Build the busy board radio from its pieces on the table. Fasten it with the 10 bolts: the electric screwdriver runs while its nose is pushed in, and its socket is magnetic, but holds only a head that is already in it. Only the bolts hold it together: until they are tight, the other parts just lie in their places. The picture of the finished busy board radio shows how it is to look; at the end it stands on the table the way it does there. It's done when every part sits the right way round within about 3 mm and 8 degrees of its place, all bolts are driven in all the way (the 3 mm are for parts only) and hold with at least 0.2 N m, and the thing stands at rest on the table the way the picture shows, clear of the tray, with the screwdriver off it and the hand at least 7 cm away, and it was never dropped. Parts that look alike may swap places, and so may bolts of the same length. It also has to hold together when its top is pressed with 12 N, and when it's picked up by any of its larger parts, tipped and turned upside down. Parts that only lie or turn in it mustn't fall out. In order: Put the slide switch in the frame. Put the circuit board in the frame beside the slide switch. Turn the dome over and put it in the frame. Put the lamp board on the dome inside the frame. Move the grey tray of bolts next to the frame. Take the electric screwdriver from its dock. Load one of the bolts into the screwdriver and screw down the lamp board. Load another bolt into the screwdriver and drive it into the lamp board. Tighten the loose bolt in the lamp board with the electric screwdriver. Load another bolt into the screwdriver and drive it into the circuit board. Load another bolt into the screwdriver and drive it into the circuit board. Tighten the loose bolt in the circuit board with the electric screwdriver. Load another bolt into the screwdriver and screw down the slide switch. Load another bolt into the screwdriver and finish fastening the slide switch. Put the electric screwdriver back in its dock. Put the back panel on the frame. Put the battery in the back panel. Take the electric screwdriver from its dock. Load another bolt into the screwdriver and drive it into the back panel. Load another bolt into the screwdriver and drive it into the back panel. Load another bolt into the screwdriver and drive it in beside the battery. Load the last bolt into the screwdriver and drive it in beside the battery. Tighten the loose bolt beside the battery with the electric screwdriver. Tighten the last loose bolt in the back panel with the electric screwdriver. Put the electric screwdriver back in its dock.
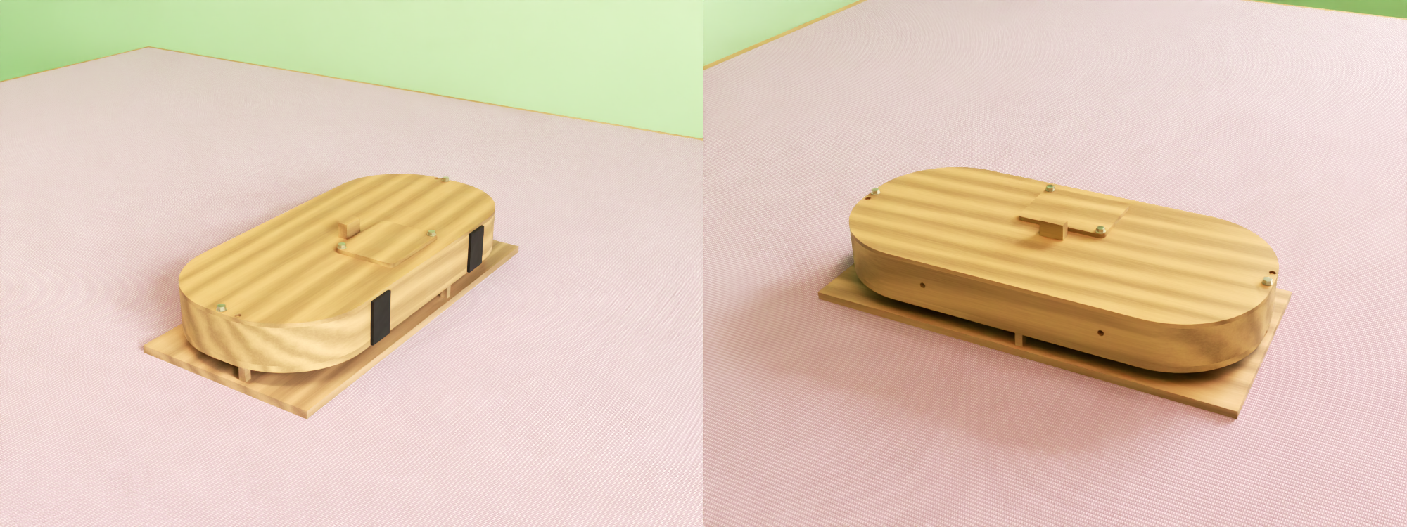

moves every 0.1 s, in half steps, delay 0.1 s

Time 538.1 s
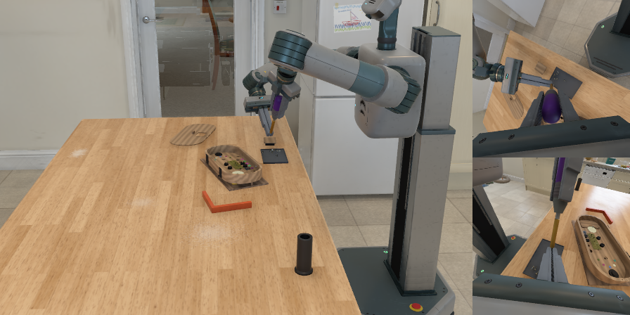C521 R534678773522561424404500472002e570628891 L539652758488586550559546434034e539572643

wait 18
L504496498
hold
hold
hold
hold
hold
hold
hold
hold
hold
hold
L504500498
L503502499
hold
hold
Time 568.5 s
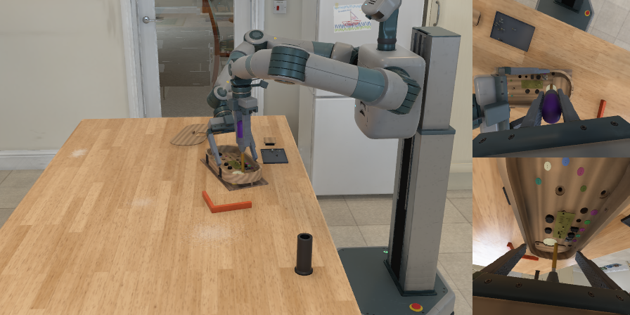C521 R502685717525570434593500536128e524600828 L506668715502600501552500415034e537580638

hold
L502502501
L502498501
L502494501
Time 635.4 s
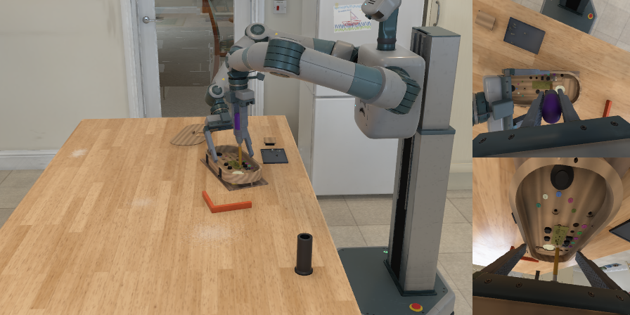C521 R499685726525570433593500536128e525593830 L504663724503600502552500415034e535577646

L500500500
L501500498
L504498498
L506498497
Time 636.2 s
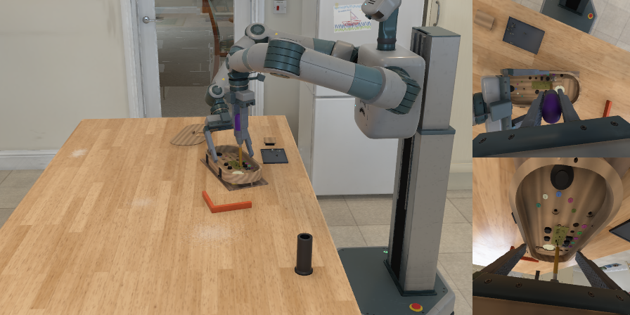C521 R499685726525570433593500536128e525593830 L505664724503600502552500415034e535577646

L501496505
L500498504
L499498502
hold
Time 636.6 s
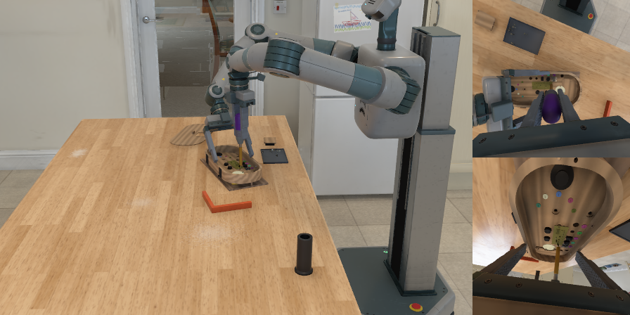C521 R499685726525570433593500536128e525593830 L505664725503600502552500415034e535577646

L499498497
hold
hold
L503496499
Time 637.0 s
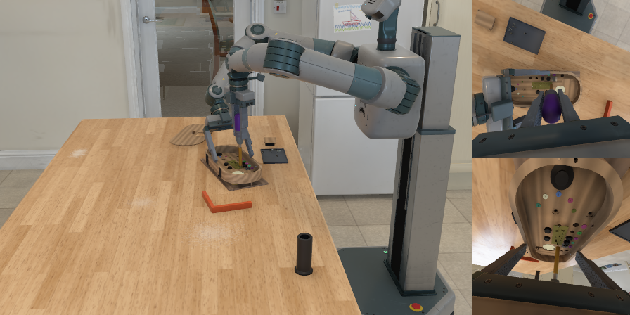C521 R499685726525570433593500536128e525593830 L504664724503600502552500415034e535578646

hold
hold
L503498499
L502500501
L500504500
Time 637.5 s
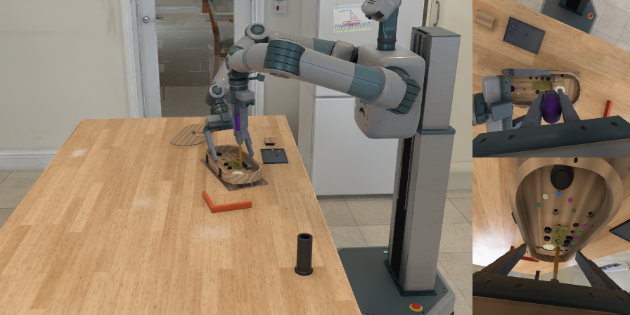C521 R499685726525570433593500536128e525593830 L504664724503600502552500415034e535578646

L500506500
L501506498
L503506499
R502498501500500500500 L503496499
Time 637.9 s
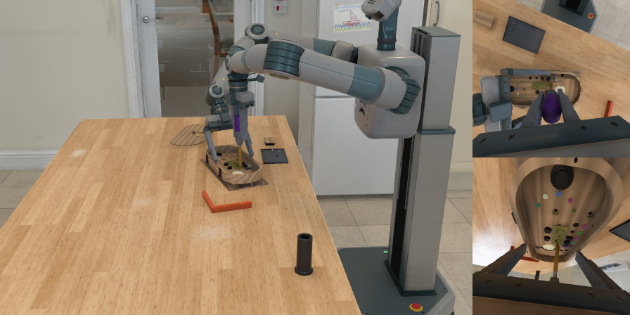C521 R499685726525570433593500536128e525593830 L504665724503600502552500415034e535578646

hold
hold
R503498499
hold
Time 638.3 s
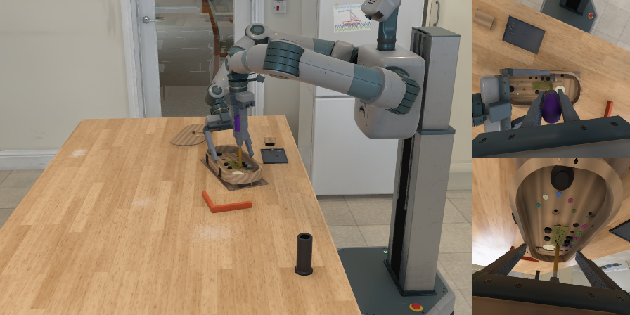C521 R499685726525570433593500536128e526594830 L504665724503600502552500415034e535578646

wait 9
L500498500
L498498499
hold
L500498496
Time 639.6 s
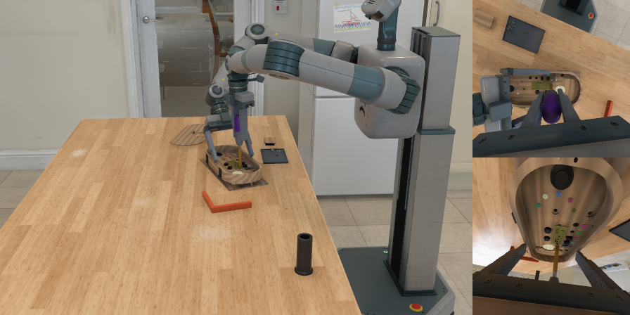C521 R499685726525570433593500536128e526593830 L504665724503600502552500415034e535578646

L505498496
L506498497
L509498500
L508498502
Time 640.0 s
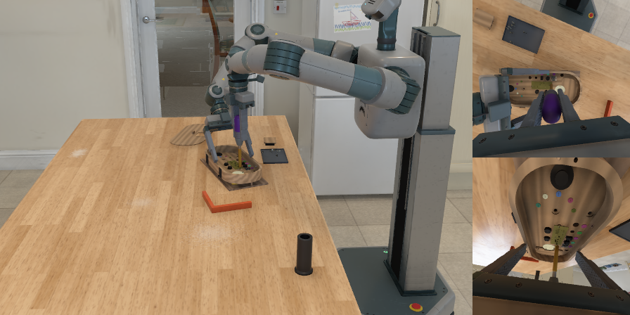C521 R499685726525570433593500536128e525593830 L504665724503600502552501415034e535578646

L506498506
L503498506
L499498506
L497498505
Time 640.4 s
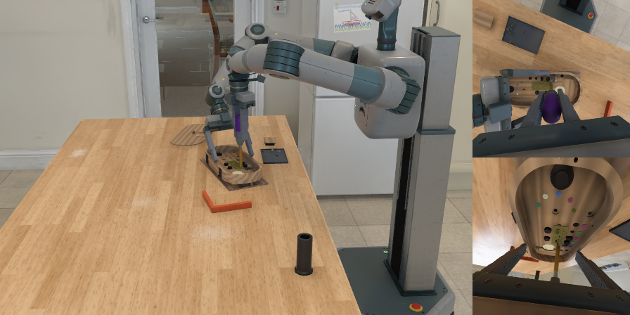C521 R499685726525570433593500536128e525593830 L505665724503600502552500415034e535578646

L496498500
L497496498
L499496495
L501498494
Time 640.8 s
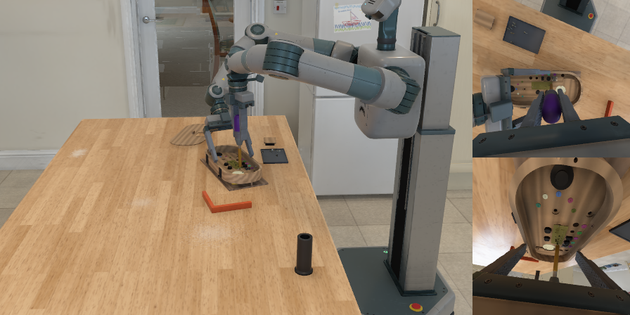C521 R499685726525570433593500536128e525593830 L504665724503600502552500415034e535579647

L504498493
L506498497
L507498499
L505498503
